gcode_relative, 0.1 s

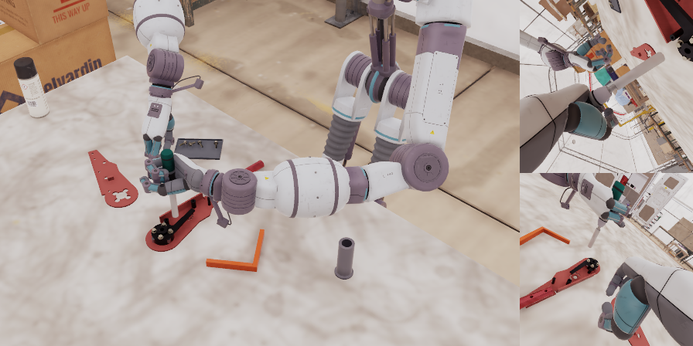R 620 -236 884, 0 0 -100, 91 42 0, 6, tips 24 40 133, 26 77 135, 9 55 92. L 802 -80 1012, 86 -50 5, 50 86 -5, 0, tips 47 -77 128, 30 -52 80, 7 -50 80. Base. Camera 1337 900 1970, -52 -54 -66, -70 71 -3

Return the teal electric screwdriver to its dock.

T1 G91 G1 X0.0 Y0.0 Z0.0 A0.0 B0.0 C0.0 S5.7
T2 G91 G1 X-10.8 Y16.9 Z3.5 A0.2 B-0.4 C-1.4 S0.0
